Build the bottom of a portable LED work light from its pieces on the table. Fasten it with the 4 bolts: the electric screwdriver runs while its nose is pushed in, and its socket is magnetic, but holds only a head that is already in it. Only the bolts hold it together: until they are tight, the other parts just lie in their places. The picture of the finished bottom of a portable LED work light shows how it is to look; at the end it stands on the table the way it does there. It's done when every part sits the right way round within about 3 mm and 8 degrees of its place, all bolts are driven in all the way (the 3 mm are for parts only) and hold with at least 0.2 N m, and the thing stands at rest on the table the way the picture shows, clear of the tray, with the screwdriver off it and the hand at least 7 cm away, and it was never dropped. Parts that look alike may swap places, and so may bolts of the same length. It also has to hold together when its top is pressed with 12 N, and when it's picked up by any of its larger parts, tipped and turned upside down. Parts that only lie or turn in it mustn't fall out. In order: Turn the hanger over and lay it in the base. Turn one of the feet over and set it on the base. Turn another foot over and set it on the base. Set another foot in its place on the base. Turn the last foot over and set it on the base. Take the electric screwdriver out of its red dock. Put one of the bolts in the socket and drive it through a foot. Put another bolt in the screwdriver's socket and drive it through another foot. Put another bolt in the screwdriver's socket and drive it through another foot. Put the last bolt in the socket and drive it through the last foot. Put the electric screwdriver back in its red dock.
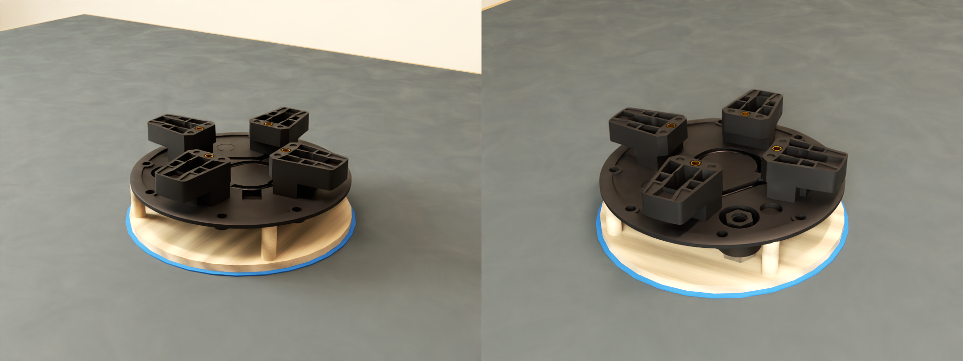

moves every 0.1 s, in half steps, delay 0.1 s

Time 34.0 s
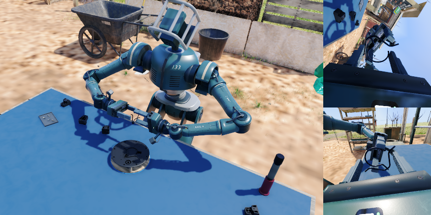C536 R484691501588497453453483414078e411697598 L484692501413500550487403478064e605675476

hold
R500500500
hold
hold
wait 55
R500500500500500500522
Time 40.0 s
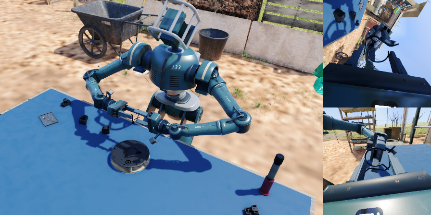C536 R484691501588497453453483414056e411697598 L484692501413500550487403478064e605675476

hold
hold
hold
hold
hold
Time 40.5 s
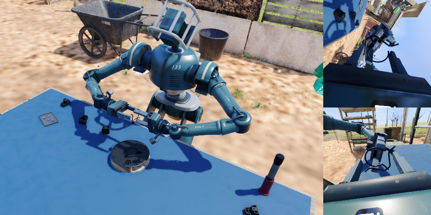C536 R484691501588497453453483414078e411697598 L484692501413500550487403478064e605675476

R500502500
R504506498
R506508494
R503506495
hold
hold
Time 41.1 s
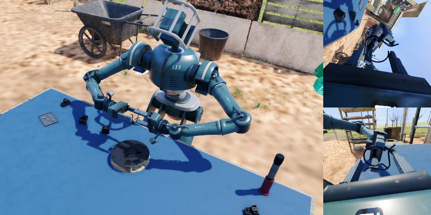C536 R485692500588497453453483414078e412698597 L484692501413500550487403478064e605675476

R500500500503500499478
hold
R500500500500500500500
hold
hold
R500500500
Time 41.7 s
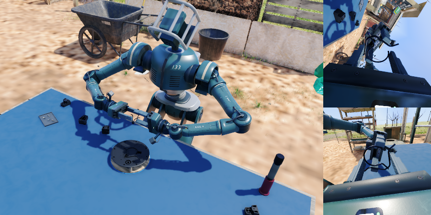C536 R485692500588498453453484413063e412698597 L484692501413500550487403478064e605675476

hold
R500500500500500500490
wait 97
L500500500500500500514
hold
hold
hold
R496500502499500502500 L507500495
R487502507500500504500 L524500486
